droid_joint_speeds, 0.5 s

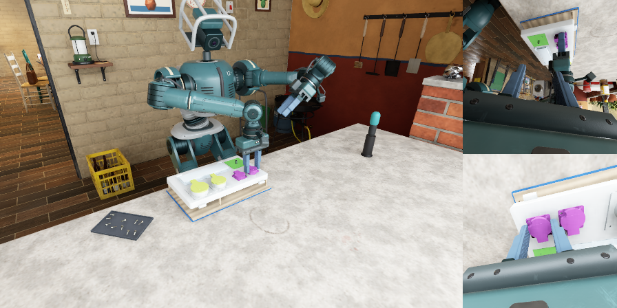R joints 100 27 -105 81 -79 80 53, 527 -123 78, 0 2 -100, 0 -100 -2, 36. L joints 93 27 -74 70 -53 88 -72, 505 36 250, -25 -65 -72, 88 -47 12, 48. Torso joints 275. Base. Camera 1170 -657 530, -74 51 -43, 57 82 -1

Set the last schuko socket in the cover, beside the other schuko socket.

[-0.02, 0.00, -0.01, 0.00, -0.01, -0.02, 0.00, 1.00, 0.00, 0.00, 0.00, 0.00, 0.00, 0.00, 0.00, 0.57, 0.000, 0.000, 0.000, 0.000]
